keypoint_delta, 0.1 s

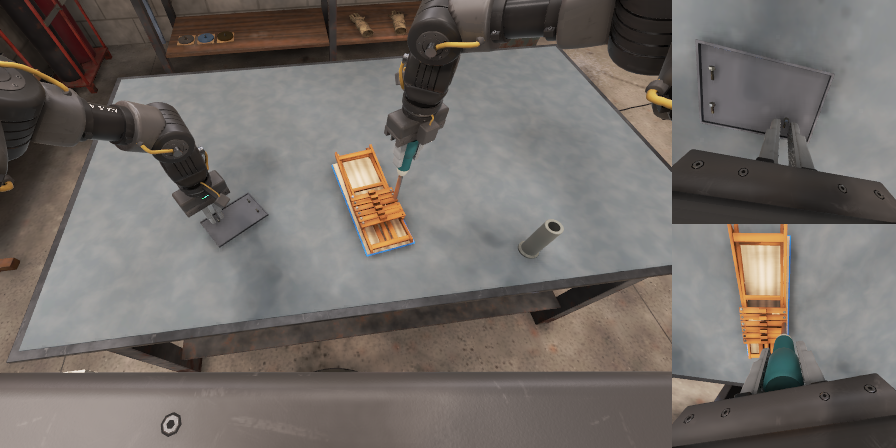R 152 498 482, -1 100 1, 86 0 51, 35. L -311 676 446, 0 100 0, -76 0 -66, 12. Base. Head 0 58. Camera 691, 0 85 53, 100 0 0

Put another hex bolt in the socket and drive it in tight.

R500500499530500518471500483 L500501500496499496503499502 B500500500
